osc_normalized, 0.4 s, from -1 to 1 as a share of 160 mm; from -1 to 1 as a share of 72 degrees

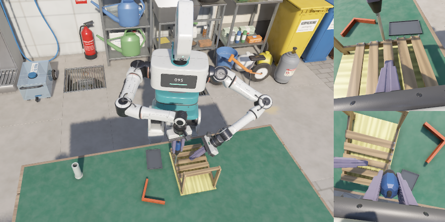R 421 17 200, 2 0 -100, 35 -94 0, 34. L 381 114 72, 20 -69 -69, -96 -29 1, 0. Base. Camera 1306 -53 1395, -71 0 -71, -5 100 4

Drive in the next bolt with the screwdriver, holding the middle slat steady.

[0.001, -0.003, -0.026, 0.000, 0.000, 0.000, 1.00, 0.000, 0.000, 0.000, 0.000, 0.000, 0.000, 1.00, 0.000, 0.000, 0.000]
